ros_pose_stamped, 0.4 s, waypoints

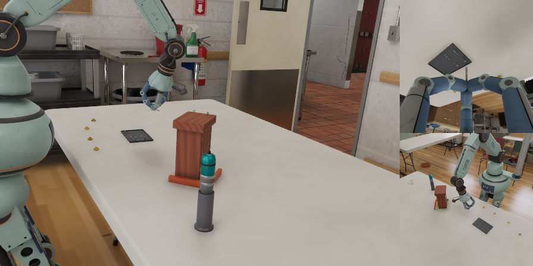R 474 41 151, -19 32 -93, -96 -27 10, 0, tips 0 -8 132, 7 5 132, -7 4 132. Base. Camera -101 -1245 494, 50 81 -29, 86 -51 6
pose: {position: {x: 0.4738, y: 0.0412, z: 0.1505}, orientation: {x: -0.778, y: 0.600, z: 0.174, w: 0.071}}
gripper: {position: 0.0003}
thumb: {thumb_x: 0.0000, thumb_y: -0.0075, thumb_z: 0.1322}
index: {index_x: 0.0072, index_y: 0.0047, index_z: 0.1319}
middle: {middle_x: -0.0071, middle_y: 0.0043, middle_z: 0.1317}
base: {forward: 0.0000, left: 0.0000, turn_left: 0.000}

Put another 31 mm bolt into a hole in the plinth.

pose: {position: {x: 0.4703, y: -0.0399, z: 0.2049}, orientation: {x: -0.627, y: 0.723, z: 0.255, w: 0.139}}
gripper: {position: 0.0000}
thumb: {thumb_x: 0.0000, thumb_y: -0.0046, thumb_z: 0.1308}
index: {index_x: 0.0004, index_y: 0.0015, index_z: 0.1268}
middle: {middle_x: -0.0004, middle_y: 0.0012, middle_z: 0.1269}
base: {forward: 0.0000, left: -0.0002, turn_left: 0.000}
